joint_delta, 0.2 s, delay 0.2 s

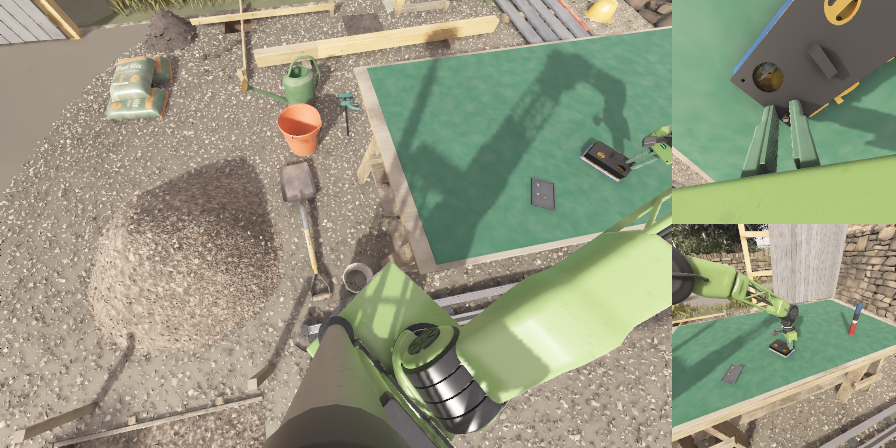R joints 8 61 64 -2 52 25, 1095 -152 28, 6 -3 -100, 53 85 0, 15. Torso joints 578. Base. Camera -21 235 713, 25 26 -93, 72 -69 0

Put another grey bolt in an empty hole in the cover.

R500497499501505499506 B500500500
